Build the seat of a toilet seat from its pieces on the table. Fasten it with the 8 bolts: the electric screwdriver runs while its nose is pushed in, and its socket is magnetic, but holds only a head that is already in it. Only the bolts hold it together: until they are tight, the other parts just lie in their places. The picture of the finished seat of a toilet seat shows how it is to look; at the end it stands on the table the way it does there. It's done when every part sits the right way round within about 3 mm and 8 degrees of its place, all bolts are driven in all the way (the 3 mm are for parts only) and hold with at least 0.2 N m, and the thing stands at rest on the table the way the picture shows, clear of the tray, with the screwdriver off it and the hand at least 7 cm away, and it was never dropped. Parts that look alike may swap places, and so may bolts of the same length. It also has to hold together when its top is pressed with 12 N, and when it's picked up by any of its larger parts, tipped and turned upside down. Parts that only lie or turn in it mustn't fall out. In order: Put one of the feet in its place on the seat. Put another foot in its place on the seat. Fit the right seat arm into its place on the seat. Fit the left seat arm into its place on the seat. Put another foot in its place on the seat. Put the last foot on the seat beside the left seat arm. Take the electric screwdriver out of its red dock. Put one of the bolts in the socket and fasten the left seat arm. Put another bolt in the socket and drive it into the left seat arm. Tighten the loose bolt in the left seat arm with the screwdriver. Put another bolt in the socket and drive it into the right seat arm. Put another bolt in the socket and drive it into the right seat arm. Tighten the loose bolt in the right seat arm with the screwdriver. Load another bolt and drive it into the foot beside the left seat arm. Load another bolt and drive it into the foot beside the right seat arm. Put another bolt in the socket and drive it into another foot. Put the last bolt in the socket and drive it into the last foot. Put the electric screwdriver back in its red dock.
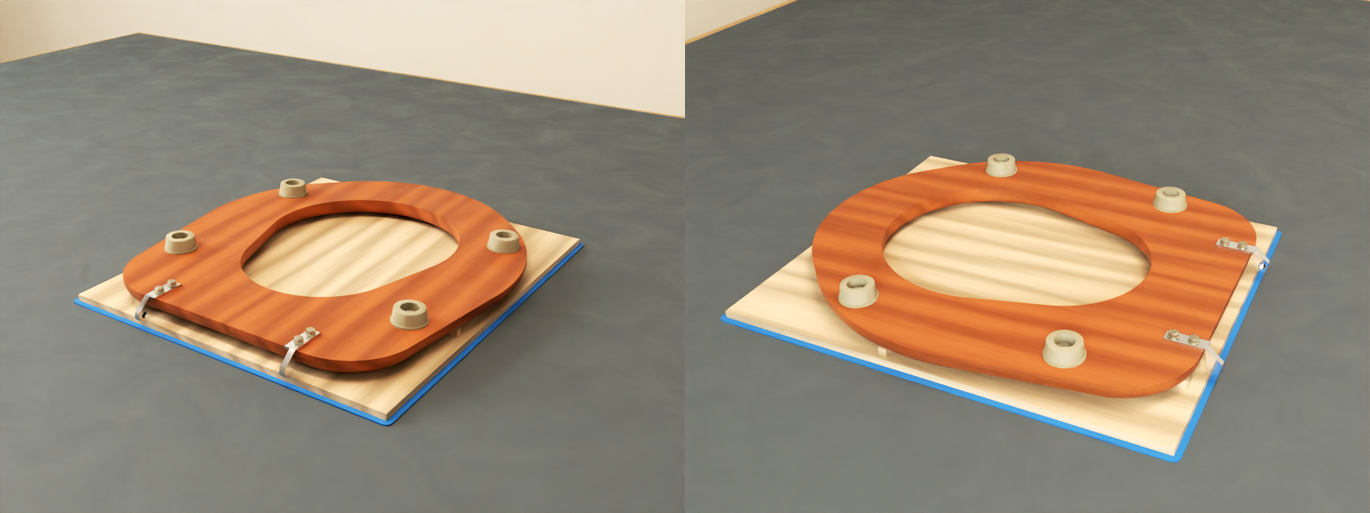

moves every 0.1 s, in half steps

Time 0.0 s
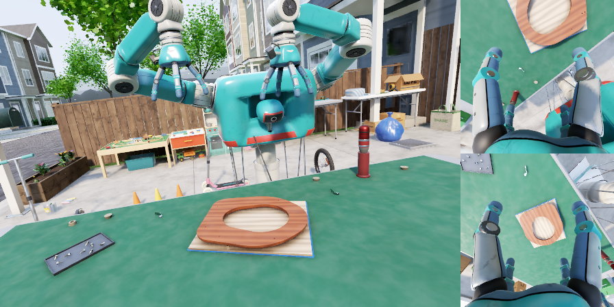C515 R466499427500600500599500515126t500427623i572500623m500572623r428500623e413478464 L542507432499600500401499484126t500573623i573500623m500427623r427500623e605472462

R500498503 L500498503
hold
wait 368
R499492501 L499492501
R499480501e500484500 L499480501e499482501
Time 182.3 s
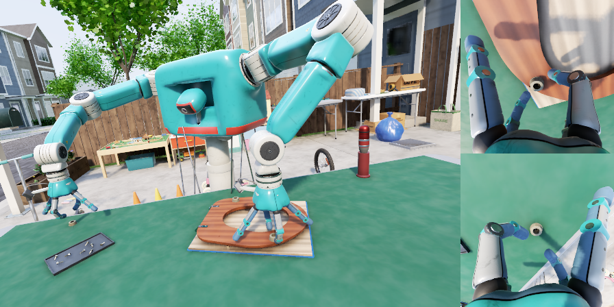C515 R353586439500600500510500599038t500474611i594500610m500525611r404500609e353498503 L518585380501600502483498599043t500531624i593500612m500475623r407500612e563476391

L499452501i504500497
L501464501t500495499
L501478501
L501488501
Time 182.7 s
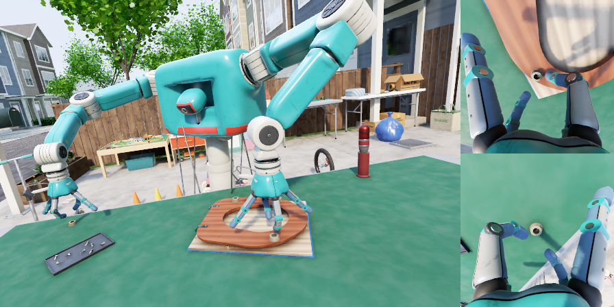C515 R353586439500600500510500599038t500474611i594500610m500525611r404500609e353498503 L518578380501600502483498599038t500526623i595500610m500475623r407500612e566472393

Li502500498
hold
hold
hold
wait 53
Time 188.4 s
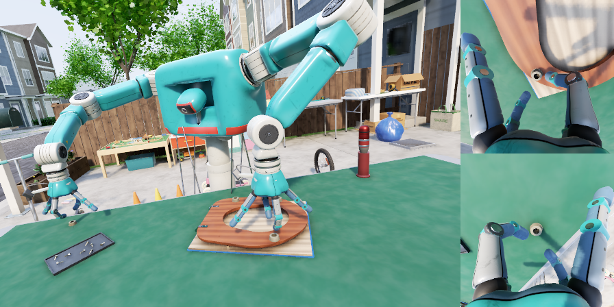C515 R353586439500600500510500599038t500474611i594500610m500525611r404500609e353498503 L517577380501600502483498599037t500526623i595500610m500475623r407500612e566472393

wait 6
R500498500
R500506500
R503516500
R501526501
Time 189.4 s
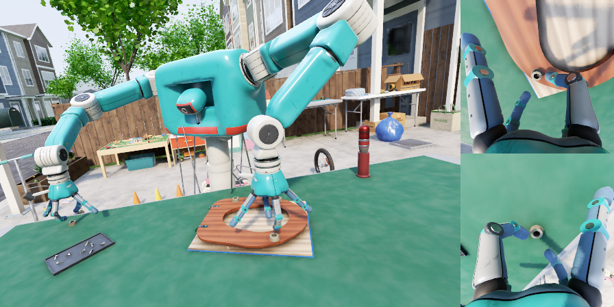C515 R353589439500600500511500599038t500474611i594500610m500525611r404500609e354500502 L517577380501600502483498599037t500526623i595500610m500475623r407500612e566472393

R501530501
R500528500
R503520500
R503512500
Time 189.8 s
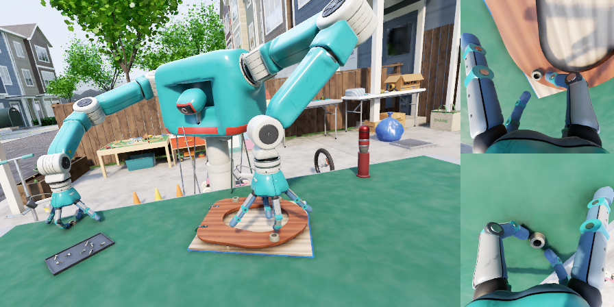C515 R353595438500600501510499599038t500474611i594500610m500525611r404500609e357504501 L517577380501600502483498599037t500526623i595500610m500475623r407500612e566472393

R499504501
hold
R501498501
Rt500505500i502500498m500495500
R501496501
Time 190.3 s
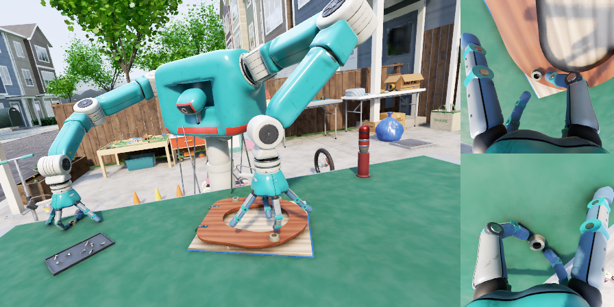C515 R353596438500600500510500599037t500475611i594500610m500525611r404500609e357505501 L517577380501600502483498599037t500526623i595500610m500475623r407500612e566472393

Rt500505500m500495500
Rt500503500m500495500
Rt500503500m500495500
Rt500503500m500495500
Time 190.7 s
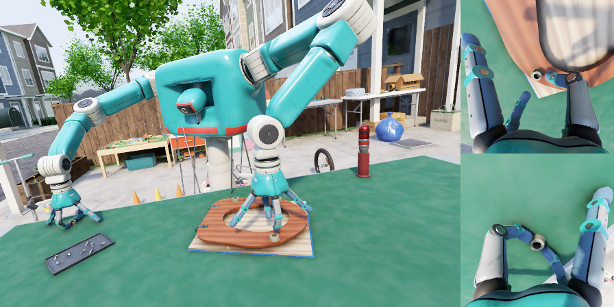C515 R353596439500600500510500599025t500481611i594500611m500519611r404500609e357505501 L517577380501600502483498599037t500526623i595500610m500475623r407500612e566472393

Rt500504500m500495500
Rt500504500m500495500
Rt500500499m500499499
Rt500502497i501500499m500495496r501500501
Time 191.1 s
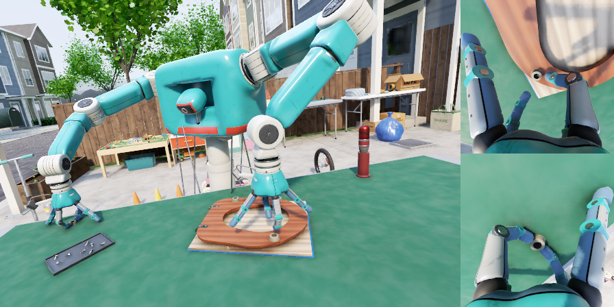C515 R353596438500600500510500599020t500483612i594500611m500516612r404500609e357505501 L518577380501600502483498599037t500526623i595500610m500475623r407500612e566472393

Ri498500501r504500503
Rt500503498i497500502m500494497r505500504
Ri497500502m500495498r505500504
Ri499500501r505500504
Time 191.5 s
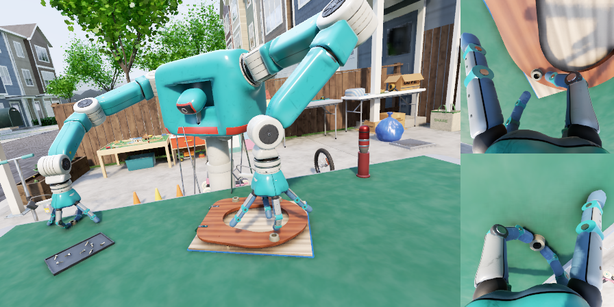C515 R353596438499600500510500599020t500482611i589500614m500516611r409500613e357505501 L518577380501600502483498599037t500526623i595500610m500475623r407500612e566472393

Rm500495497r505500504
Rr505500503
Ri499500501r503500502
Rr503500502
Rr505500503
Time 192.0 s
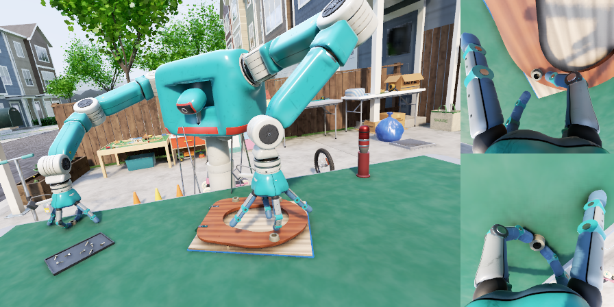C515 R353596438500600500510500599020t500482611i590500614m500516611r411500614e357505501 L518577380501600502483498599037t500526623i595500610m500475623r407500612e566472393

R501496501
R501492501
R499486501r505500503
R499478501
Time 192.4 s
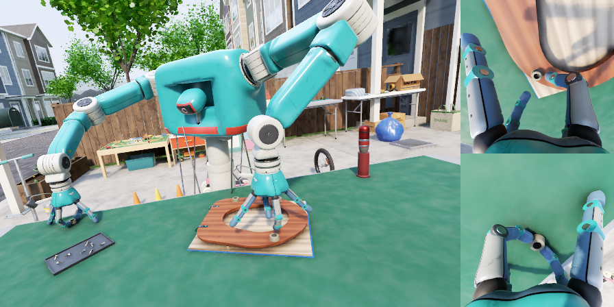C515 R353595439500600501510500599020t500482611i589500615m500516611r415500617e356504501 L517577380501600502483498599037t500526623i595500610m500475623r407500612e566472393

R500466500
R500458500
R500462500
R499472501
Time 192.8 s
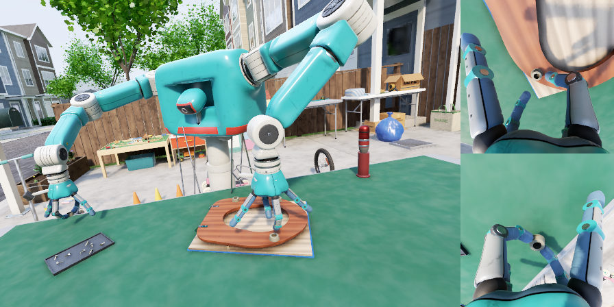C515 R353588439499600500510500599020t500482611i589500615m500516611r417500618e354499502 L517577380501600502483498599037t500526623i595500610m500475623r407500612e566472393

R501484501
hold
hold
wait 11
Rt500503499
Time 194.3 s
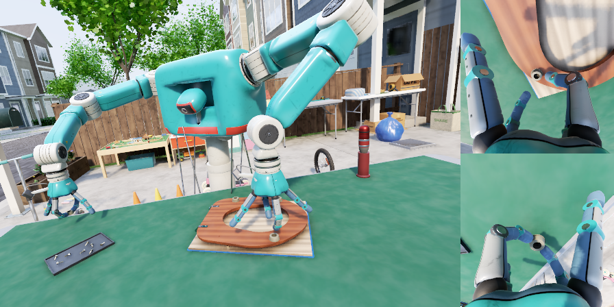C515 R353586439500600500510500599020t500482611i589500615m500516611r417500618e354498503 L517577380501600502483498599037t500526623i595500610m500475623r407500612e566472393

hold
hold
hold
R501492501 L501488501
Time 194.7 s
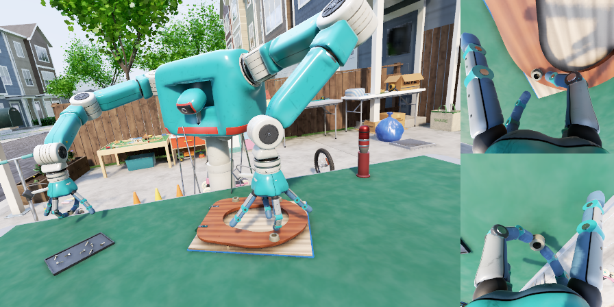C515 R353586439500600500510500599020t500482612i589500615m500515611r417500618e354498503 L517577380501600502483498599037t500526623i595500610m500475623r407500612e566472393

R501486501 L500476500
R500480500 L500454500
R501474501 L500434500
R501470501 L500418500
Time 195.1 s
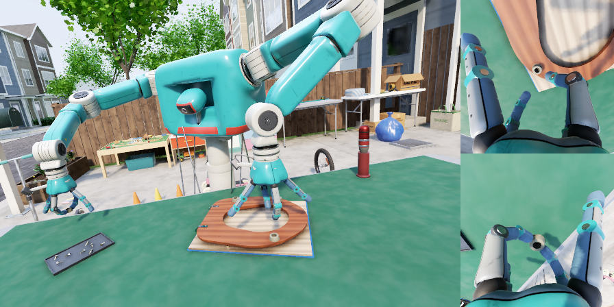C515 R353583438499600500510500599020t500482612i589500615m500515611r417500618e353496503 L517568380501600501483499599037t500526623i595500610m500475623r407500612e570468395

R501470501 L500408500
R501478501 L500412500
R500486500 L501430501
R500492500 L501452501
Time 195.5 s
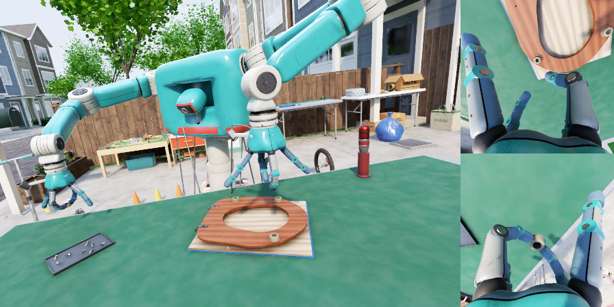C515 R353579438499600500510500599020t500482612i589500615m500515611r417500618e352494504 L517551379500600501483499599037t500526623i595500610m500475623r407500612e576462401

L501470501
L500484503
Rt500504498
hold
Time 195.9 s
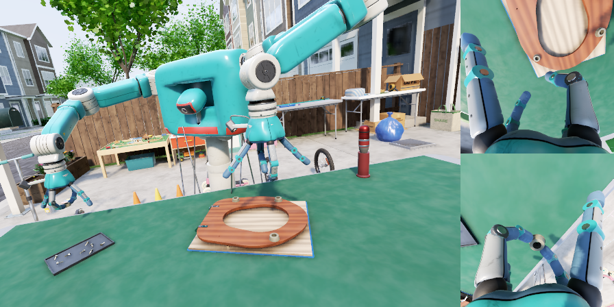C515 R353579438500600500510500599020t500482612i589500615m500516611r417500618e352494504 L517547380501600502483499599037t500526623i595500610m500475623r407500612e577461402

hold
Rt500503498
B500500502
R505496494500498500500 L509496503 B499500510
R514496480500496500500 L523496508500496500500 B497500524
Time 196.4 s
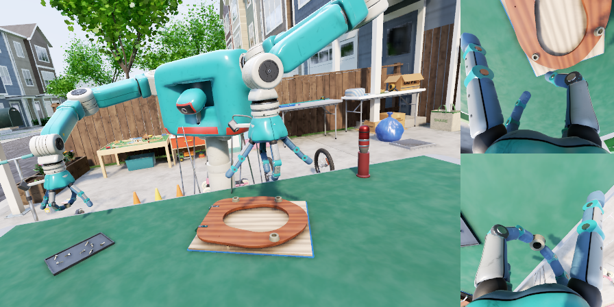C515 R354579437500600501509500600020t500482612i589500615m500516611r417500618e352494502 L519547380501600502483498598037t500526623i595500610m500475623r407500612e579461404

R526494467499492501500 L541498514500490500500 B496500537
R533494459499490501500 L552498518500490500500 B495502547
R534498458500490500500 L547498517500490500500 B494503556
R534498461500490500500 L542498517500490500500 B494504566
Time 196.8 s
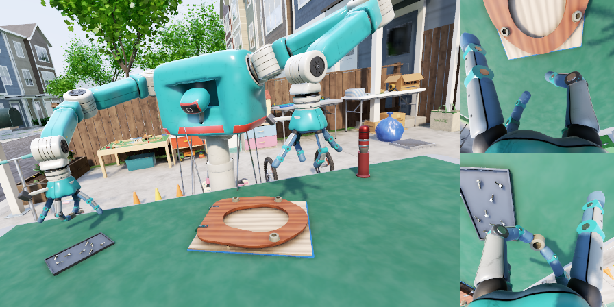C515 R375579413500600500486500599020t500482611i589500615m500516611r417500618e361496482 L549547395500600502460499592037t500526623i595500610m500475623r407500612e598460428

R537496466499490501500 L542498520500492500500 B493506573
R535496475499494501500 L536496517500494500500 B493508576
R529498481500496500500 L529496513500494500500 B492510581
R526498484500496500500 L524498509500496500500 B492512581
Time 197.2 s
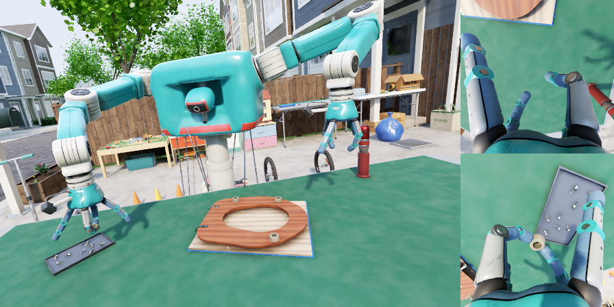C515 R405579392499600500461500592020t500482611i589500615m500516611r417500618e378497457 L578547420500600502438498578037t500526623i595500610m500475623r407500612e615460465

R517496494 L514498505 B492514578
R506496503 L507496498 B492517571
R490498507500504500500 L498496484500504500500 B492519562
R482498510500506500500 L491496478500506500500 B493521554
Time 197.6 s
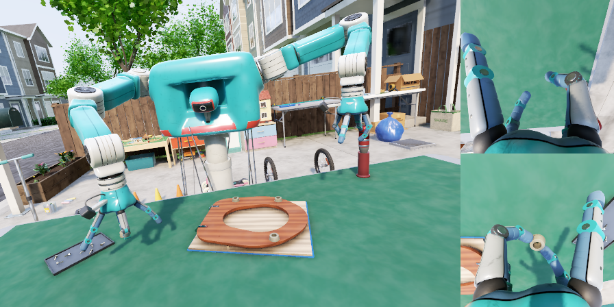C515 R429579383499600500446500584020t500482611i589500615m500516611r417500618e391497440 L593547440499600502425499567037t500526623i595500610m500475623r407500612e621460495

R474498514500508500500 L488498472500506500500 B494523542
R465498517500510500500 L482498464500510500500 B494524526
R451498520500512500500 L474496454500512500500 B495526511
R450498521501510499500 L473496456500512500500 B496526506
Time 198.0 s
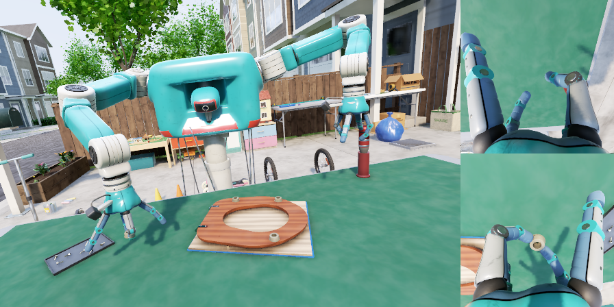C515 R429579383499600500446500584020t500482611i589500615m500516611r417500618e388496434 L594547440499600502426498567037t500526623i595500610m500475623r407500612e621461499

R461496518501508499500 L479496467500508500500e491496454 B495527501
R474496514500506500500 L487496476499506499500 B495527500
L494496489 B495527504
R501496501 L502498504500500500500 B495527506
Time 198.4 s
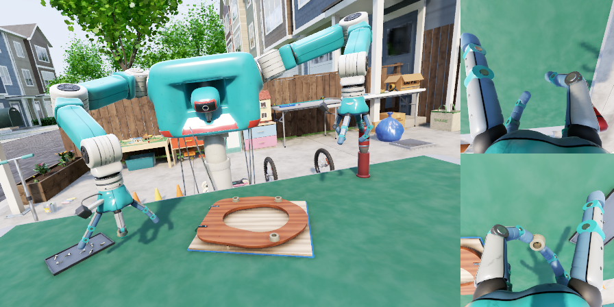C515 R424579385499600500449500586020t500482611i589500615m500516611r417500618e382494436 L591547436500600502428499569037t500526623i595500610m500475623r407500612e620460493

R508496500 L506498508 B495527509
R513496498500498500500 L507498510500498500500 B495527511
R510496498 L505498510 B495528512
R508496500 L505498510500498500500 B495528514
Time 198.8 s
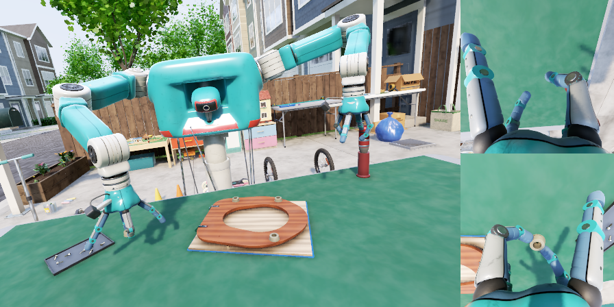C515 R430579383499600500446500584020t500482611i589500615m500516611r417500618e386495433 L594547441500600502425499567037t500526623i595500610m500475623r407500612e620460498

R508498500500498500500 L506498508 B495529515
R508498500 L506496508500498500500 B495529516
R507496501 L504496507 B495530517
R507496501 L506498505 B495530518
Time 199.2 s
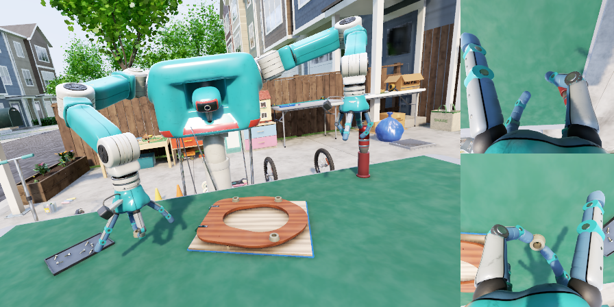C515 R437579382499600500442500581020t500482611i589500615m500516611r417500618e390495430 L598547447500600502422499563037t500526623i595500610m500475623r407500612e621460506

R507496498500498500500 L506498505 B494531519
R507498498 L506498505500498500500 B495532520
R510496501 L505496510 B495532526
R514498502500498500500 L507498510 B495533520
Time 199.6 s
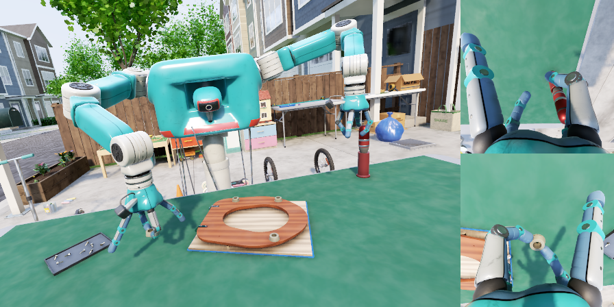C515 R444579381499600500437499578020t500482611i589500615m500516611r417500618e396496426 L602547455499600502419499559037t500526623i595500610m500475623r407500612e621460515

R500498500 L503498500 B496534522
R501496501 L503496506 B496534525
R506496503 L504498504 B496535518
R500498503 L500496497 B496536522
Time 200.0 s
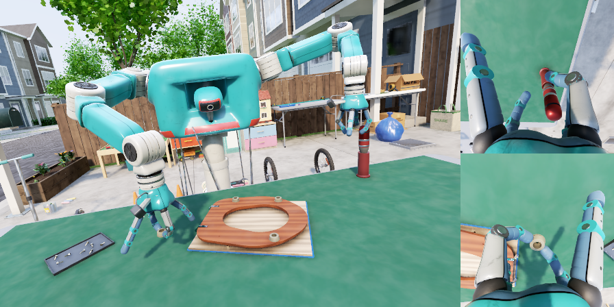C515 R451579380499600500433499575020t500482611i589500615m500516611r417500618e401496423 L605547461499600502416499555037t500526623i595500610m500475623r407500612e620460523

R503496503 L503496503 B497536525
R506496503 L505496510 B498537525
R509496503 L504498507 B498538522
R499498501 L501498496 B498539518
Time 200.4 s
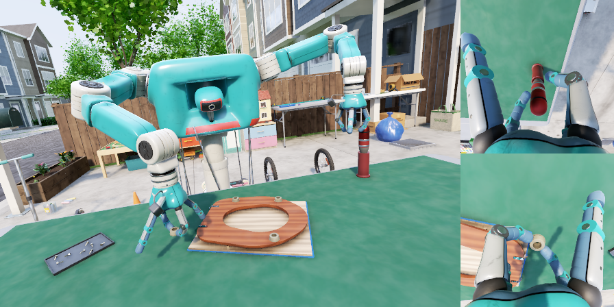C515 R459579379499600500429499571020t500482611i589500615m500516611r417500618e406496420 L608547470499600502413498550037t500526623i595500610m500475623r407500612e619460532

B498539523
R503496503 L503496506 B499540524
R507496504 L505498510 B500540524
L503498503 B501541520
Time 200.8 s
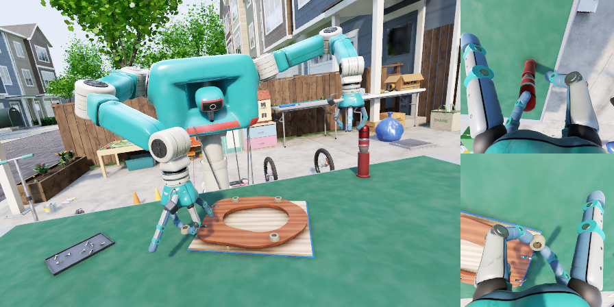C515 R466579380499600500426500567020t500482611i589500615m500516611r417500618e410496417 L610547477499600501411499546037t500526623i595500610m500475623r407500612e617460540

R494498500500502500500 L500498494 B501542516
R492496503 L500500494500500500500 B502542514
R492494506499502499500 Lm500499501 B502542516
L503500506 B503543512
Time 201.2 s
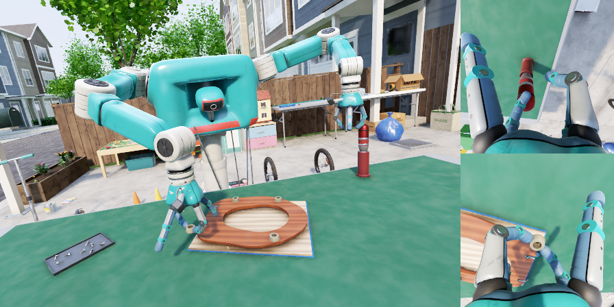C515 R468579380500600500425500566020t500482611i589500615m500516611r417500618e412495415 L611547480499600501410499544038t500526623i595500610m500474623r407500612e616460544

R493498502500502500500 L501500499501500501500 B503543511
R496498502 L501502499501500501500 B504544508
R492496503499502501500 L500502497500502500500 B504544508
R496496504 L500502500
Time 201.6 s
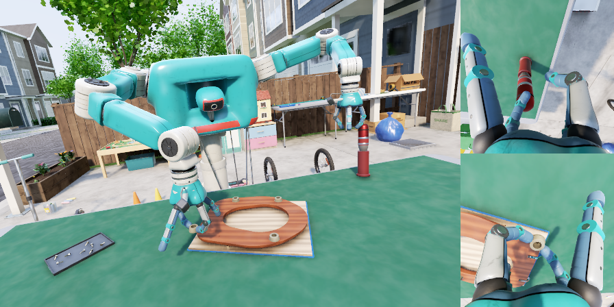C515 R470579380499600499424500565020t500482611i589500615m500516611r417500618e413495414 L611547482499600501410499543038t500526623i595500610m500474624r407500612e615460547

R489496503500502500500 L498500496
R490498502 L500500494501500501500
R493496502500502500500 L500500497
R496496502 L500500500
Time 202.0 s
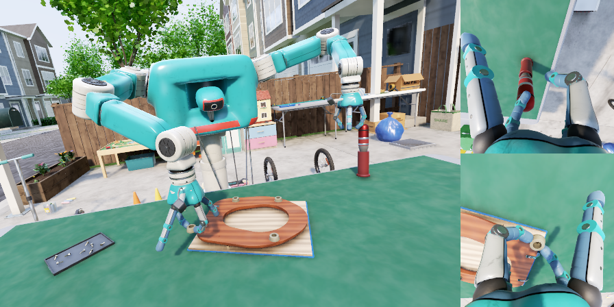C515 R469579381499600500425500566020t500482611i589500615m500516611r417500618e411495414 L611547481499600501410499544038t500526623i595500610m500475623r407500612e616460545

R496496502 L501500501500500500500
Lm500500499
hold
hold
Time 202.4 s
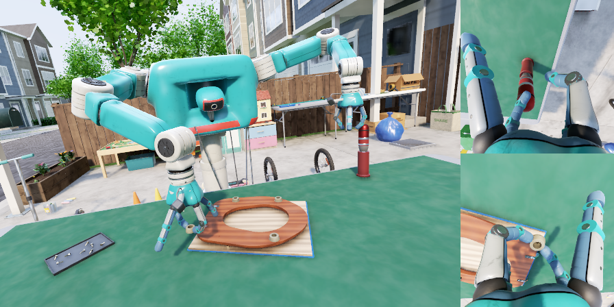C515 R468579380499600500425500566020t500482611i589500615m500516611r417500618e411495414 L611547480499600501410499544037t500526623i595500610m500475622r407500612e616460545

Lm500499500
hold
L500498503500500500500m500498501 B500500500
hold
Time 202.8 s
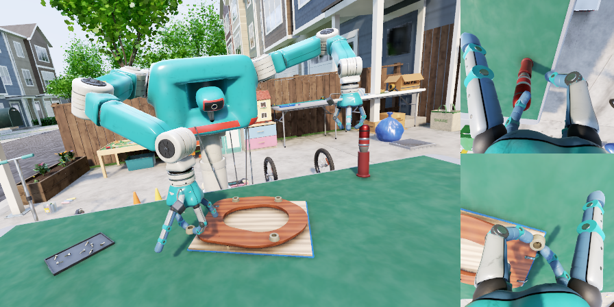C515 R468579380499600500425499566020t500482611i589500615m500516611r417500618e411495414 L610547481499600500410499545036t500526623i595500610m500476622r407500612e615460546

hold
R492500500500500500500 L498498487500502500500
R502504504500494500500 Lm500501500
R526502519500482500500 L499496499
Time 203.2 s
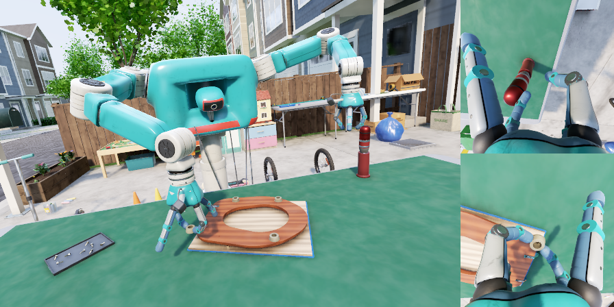C515 R468579381499600500423500564020t500482611i589500615m500516611r417500618e410495414 L611547479500600501411499545037t500526623i595500610m500476623r407500612e616460544

R553506531500470500500 L500498511
R560520529500466500500t500504498 L502498507499498501500m500498501
R556530525500466500500 L501498501
R540528521499472499500 L499496504
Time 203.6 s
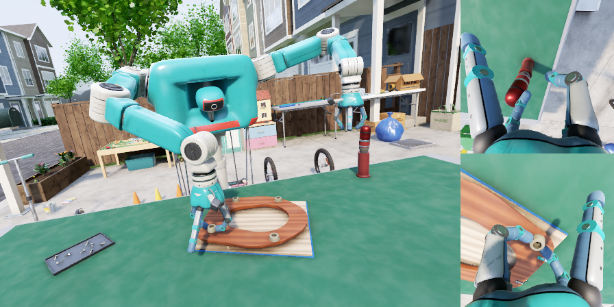C515 R481585387499600500409500542020t500483611i589500615m500516611r417500618e421499415 L611547480499600500410499544036t500525623i595500610m500476623r407500612e616460544

R525522515499482499500t500503498 Lm500498500
R512514508500490500500 L500498503
R503506503
hold
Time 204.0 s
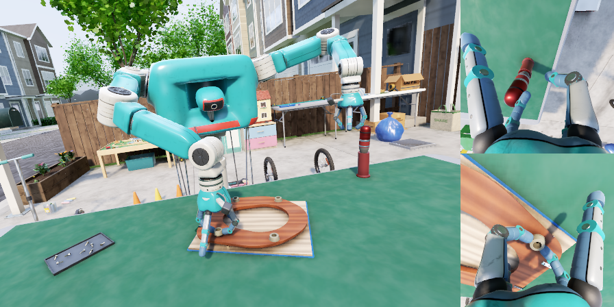C515 R483588389500600499407500536020t500483611i589500615m500516611r417500618e424502417 L611547480499600500410499544037t500525623i595500610m500475623r407500612e616460545

R500496500
R501496501 L500496503
R501496501
Lm500499501
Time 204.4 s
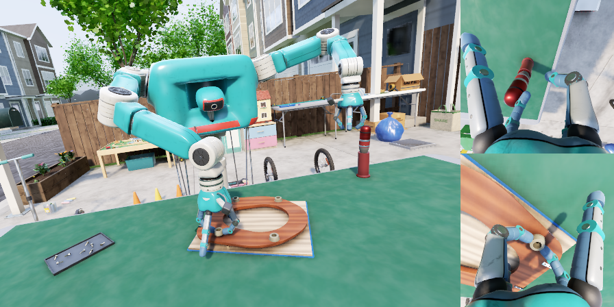C515 R483588389500600499407500536020t500483611i589500615m500516611r417500618e425502417 L611547480499600500410499544037t500525623i595500610m500475623r407500612e616460545

hold
hold
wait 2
Lm500500499
hold
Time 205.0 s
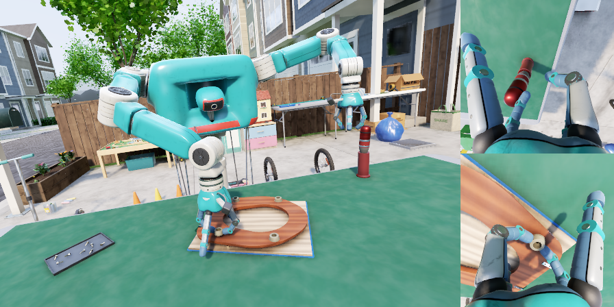C515 R483588389500600499407500536020t500483611i589500615m500516611r417500618e425502417 L611547480499600500410499544038t500525623i595500610m500475623r407500612e616460545

hold
hold
R499500501
R497504503499500501500
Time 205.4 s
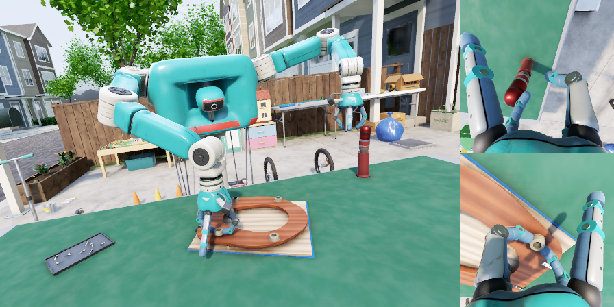C515 R483588389500600499407500536020t500483611i589500615m500516611r417500618e425502417 L611547480499600500410499544037t500525623i595500610m500475623r407500612e616460545

R497508506
R497508506497500500500
R497506503
R499502501 Lm500500501
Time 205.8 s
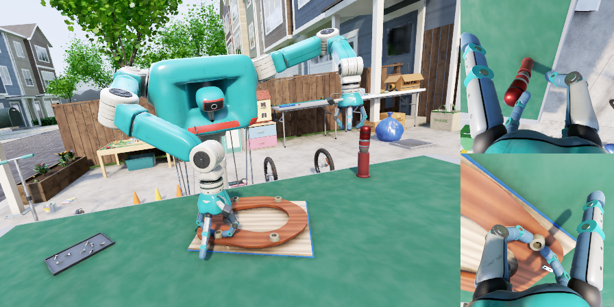C515 R483590389499600498407500536020t500483611i589500615m500516611r417500618e425503417 L611547480499600500410499544037t500525623i595500610m500475623r407500612e616460545

R501500501
Rt500502499m500497499
R499498501t500500501m500499500
Rt500498500m500501500
